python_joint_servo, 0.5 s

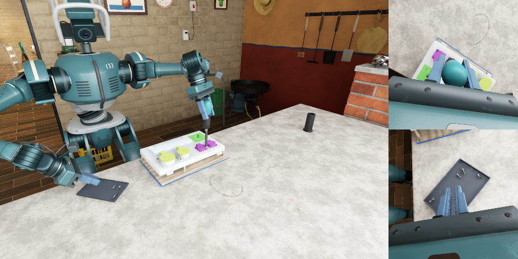R joints 71 55 -86 97 -62 55 -65, 464 -142 49, -1 70 -71, 100 1 0, 9. L joints 93 51 -77 97 -105 96 -116, 540 288 212, 33 12 -94, 35 -94 0, 34. Torso joints 299. Base. Camera 1163 -209 530, -74 51 -43, 57 82 -1
right.servo_j([1.241, 0.960, -1.495, 1.685, -1.079, 0.953, -1.137])
right.gripper.move(0.009)
left.servo_j([1.619, 0.897, -1.342, 1.696, -1.836, 1.678, -2.027])
left.gripper.move(0.034)
torso.move(0.299)
base.move(0.000, 0.000, 0.000)

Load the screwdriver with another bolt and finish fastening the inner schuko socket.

right.gripper.move(0.010)
left.servo_j([1.619, 0.893, -1.343, 1.687, -1.836, 1.679, -2.032])
left.gripper.move(0.000)
